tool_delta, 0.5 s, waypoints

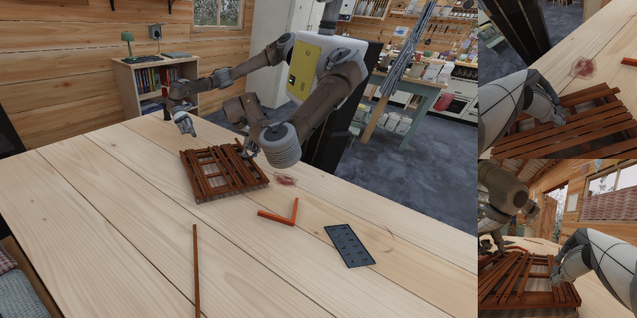R -155 490 852, 55 68 -48, 0 -58 -82, 0, tips 18 38 122, 19 63 124, 7 47 80, -11 44 71. L 97 541 791, -5 92 -38, -85 -24 -47, 0, tips 18 -40 122, 19 -61 124, 7 -48 68, -11 -47 60. Base. Camera 605, 5 57 82, 100 -9 0

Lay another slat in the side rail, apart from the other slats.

R501499501499501499501t500499500i500500500m500500500r500500500 L496499509508503499500t505492497i501508496m500500500r500501501 B500500500
